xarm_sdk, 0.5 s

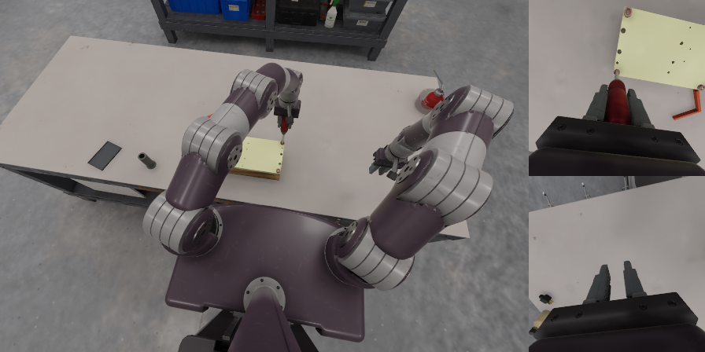R 426 -370 214, -1 1 -100, 0 100 1, 27. L 567 13 243, -2 0 -100, 0 100 0, 34. Base. Camera 1 7 988, 39 6 -92, 16 -99 0
right.set_servo_cartesian([426.1, -370.4, 214.4, 179.5, -0.6, -179.8])
right.set_gripper_position(240)
left.set_servo_cartesian([567.0, 12.9, 243.4, -179.9, -1.3, 179.9])
left.set_gripper_position(305)
base.move(0.0, 0.0, 0.0)

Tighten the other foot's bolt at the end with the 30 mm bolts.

left.set_servo_cartesian([567.0, 12.7, 240.3, -180.0, -1.4, 179.9])
left.set_gripper_position(215)
